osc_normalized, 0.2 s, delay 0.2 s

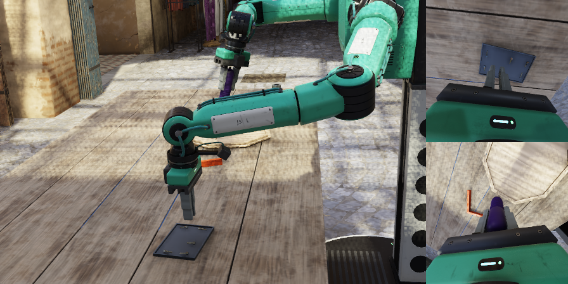R 517 50 215, 24 3 -97, -69 -70 -19, 33. L 522 690 64, -2 -5 -100, 9 99 -5, 10. Base. Camera 268 1773 589, 17 -94 -31, -99 -16 -5

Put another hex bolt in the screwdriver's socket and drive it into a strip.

[0.000, 0.000, 0.000, 0.000, 0.000, 0.000, 0.57, -0.003, 0.051, -0.065, 0.015, -0.012, -0.022, 0.82, 0.000, 0.000, 0.000]
